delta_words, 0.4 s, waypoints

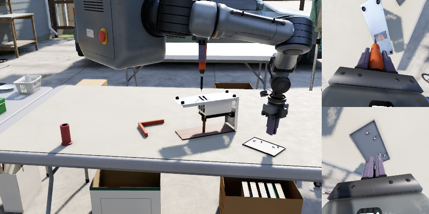R 441 561 1176, -3 100 5, 88 1 47, 8. L 177 299 1378, -1 100 0, -22 -1 -97, 35. Base. Camera 642, -1 36 93, 100 2 0

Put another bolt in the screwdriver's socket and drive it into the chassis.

R right 23 down 45 near 11 tipnear 9 cw 1 tipright 5 open 1 L left 6 down 15 away 6 tipaway 0 close 10
